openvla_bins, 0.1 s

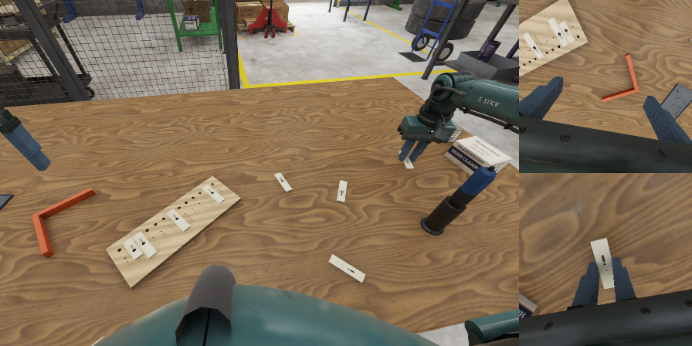R 429 -47 658, 0 69 72, -99 -9 8, 19. L -400 -11 346, 0 69 72, -99 12 -12, 110. Base. Camera 485, 0 -69 -72

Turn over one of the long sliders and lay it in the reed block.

125 125 122 128 128 128 33 136 129 130 130 133 121 199 128 128 128
